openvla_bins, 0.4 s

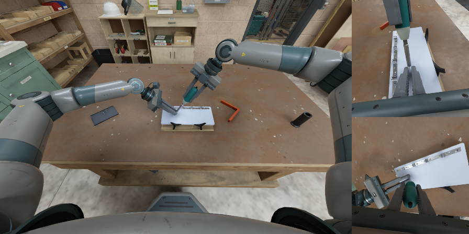R 64 -100 612, -47 56 68, 76 65 -1, 32. L -8 -29 700, 71 46 53, -1 77 -64, 9. Base. Camera 580, 0 -64 -77

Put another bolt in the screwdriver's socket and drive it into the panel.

117 100 122 126 164 98 1 94 112 112 112 109 119 19 128 128 128
